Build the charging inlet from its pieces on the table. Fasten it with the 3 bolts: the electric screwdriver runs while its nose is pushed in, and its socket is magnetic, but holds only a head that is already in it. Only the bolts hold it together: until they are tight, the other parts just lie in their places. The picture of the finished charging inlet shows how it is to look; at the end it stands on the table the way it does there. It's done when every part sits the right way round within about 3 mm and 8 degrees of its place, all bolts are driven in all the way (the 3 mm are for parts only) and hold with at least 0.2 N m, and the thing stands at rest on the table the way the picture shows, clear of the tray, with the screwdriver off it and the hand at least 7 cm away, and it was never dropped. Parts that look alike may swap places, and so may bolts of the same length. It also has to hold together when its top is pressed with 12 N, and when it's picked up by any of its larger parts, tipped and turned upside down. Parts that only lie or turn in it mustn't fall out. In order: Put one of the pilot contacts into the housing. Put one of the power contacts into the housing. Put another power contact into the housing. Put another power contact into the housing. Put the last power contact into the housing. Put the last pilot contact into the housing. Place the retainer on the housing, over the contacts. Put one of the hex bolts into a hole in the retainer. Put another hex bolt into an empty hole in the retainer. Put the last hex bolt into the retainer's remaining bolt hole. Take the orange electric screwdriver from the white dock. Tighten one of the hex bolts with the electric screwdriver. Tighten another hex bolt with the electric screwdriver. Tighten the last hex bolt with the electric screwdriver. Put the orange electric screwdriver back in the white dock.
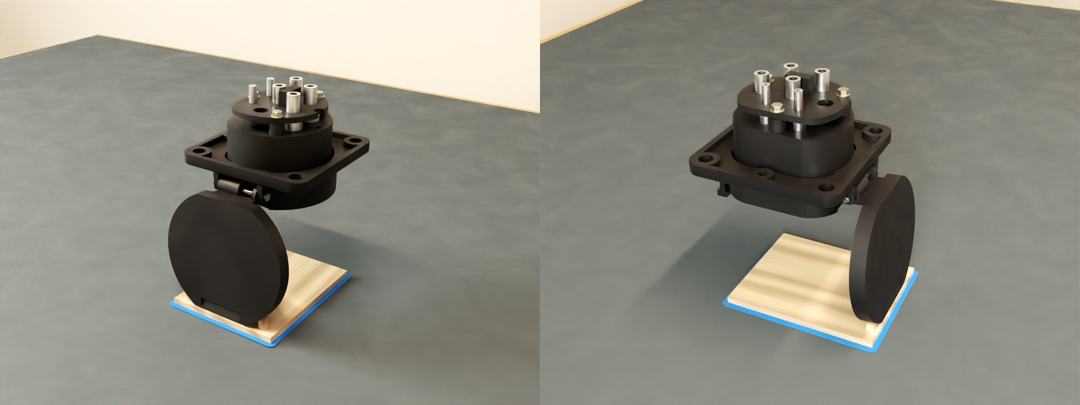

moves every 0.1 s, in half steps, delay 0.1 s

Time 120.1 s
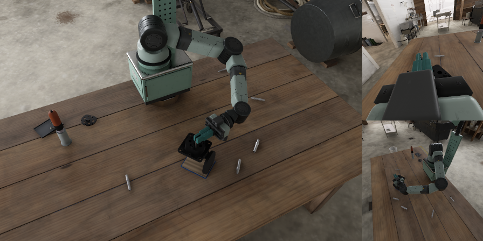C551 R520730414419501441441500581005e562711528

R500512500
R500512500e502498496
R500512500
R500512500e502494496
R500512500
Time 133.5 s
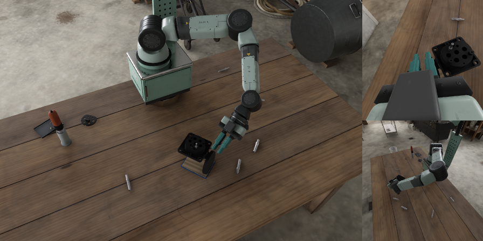C551 R540737405445559441427500568016e564668514

R536530490528484476500
R534528494528484478500
R530528500530484478500
R530526500530484478500
R530524500530484478503
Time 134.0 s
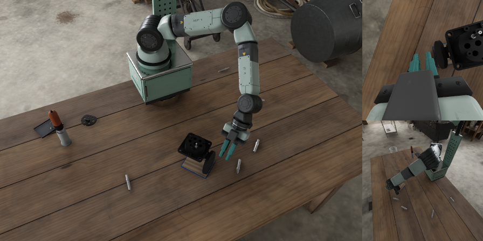C551 R549745404467582453418499557017e557651499

R530524498532484480500
R528524498532486482505
R528520498532486484500
R528516498532484484500
R530514498532484484500
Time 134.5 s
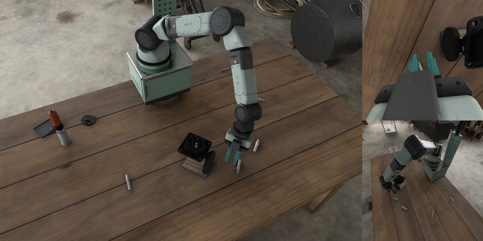C551 R557751404487596475410499544022e544643479

R532514498534484484503
R532516498534484486500
R530520496534486486500
R526536500526488490500
R516554502518492494500
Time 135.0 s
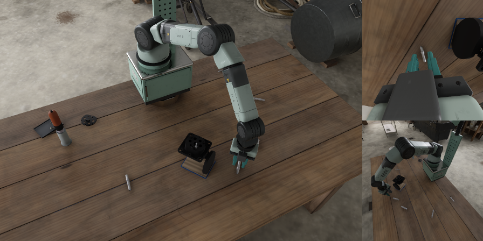C551 R565755403501600504405500531025e534649462

R510554506510496496500
R502538502
R502518502
hold
R500500500
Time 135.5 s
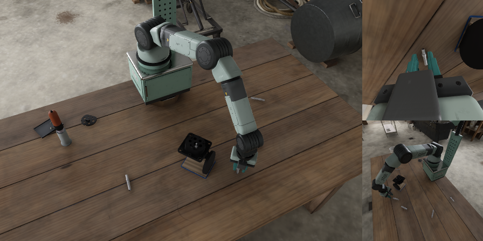C551 R566765404503599510404500529025e533659456

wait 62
R500502500
R502510502
R502520504
R502538506
R502550508
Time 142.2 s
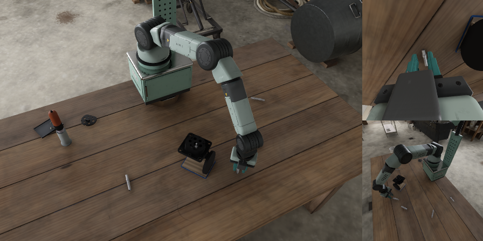C551 R567767404503599510404500529025e533660456

R500548508
R500538504
R500526502
R500518500
hold
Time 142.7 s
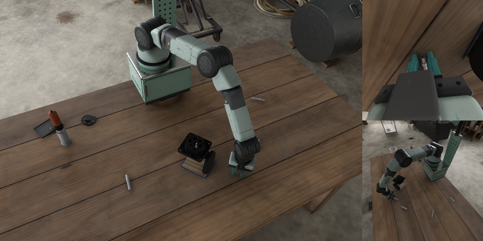C551 R567778406503599510404500529025e534667455

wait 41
R500502500
hold
hold
R500502500500500500475
hold
hold
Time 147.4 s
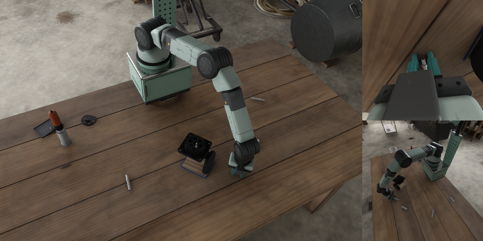C551 R567778405503599510404500529020e534668455

R500502502
hold
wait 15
R500496502
R500488502
R498468500
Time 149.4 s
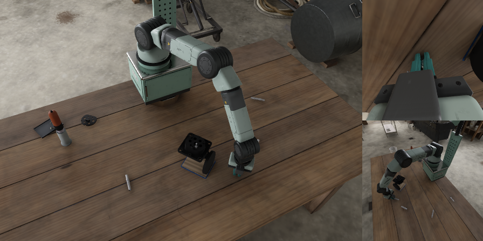C551 R567778406503599510404500529009e534668455

R496446500
R492426502496502502500
R486412504490504504500
R474410508482506508500
R458418512474510510500
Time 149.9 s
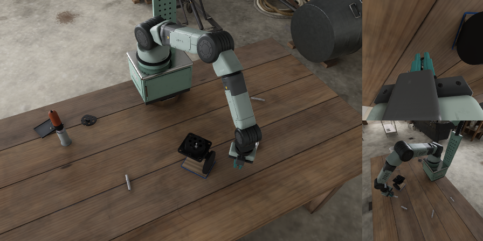C551 R564761406502600505405500531009e534654459

R450432516470514512500
R444442516468514514500
R444446518466514516500
R442446518466514516500
R444446518468514516500
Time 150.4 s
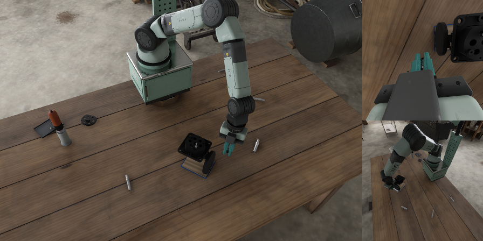C551 R551744411490597477409500542009e537633478

R444446518468516518500
R446446518468516520500
R446446520468514520500
R444442520468514520500
R444442520470514522500
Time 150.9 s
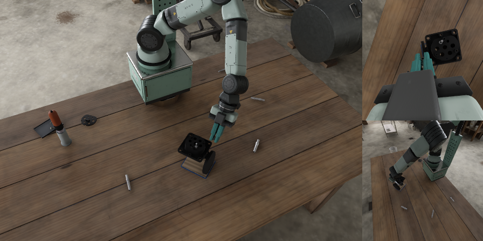C551 R536730416471584454415500553009e545629503

R444444518470514522500
R444446518470514524500
R446462512470514524500
R452488500472510522500
R460516486476506520500
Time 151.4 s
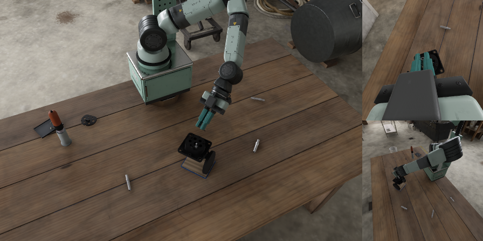C551 R522718420450562439422500563009e555640526

R470536478480502516500
R480540476488500510500
R488532482494500506500
R494520492
hold
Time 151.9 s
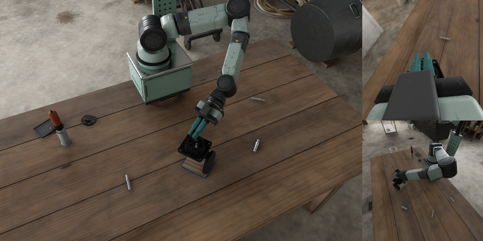C551 R516725415443548433424500564009e563661527

R498502500500500500500
hold
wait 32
R502500500498500502500
R506500502494500504500
R508502504490500508500
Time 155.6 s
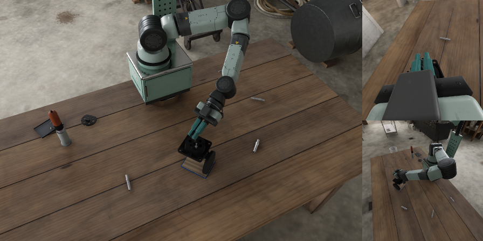C551 R516726415443547432424500564009e564663527

R508502506490500508500
R506504504
R502506500498500502500
R498506498
R496504496
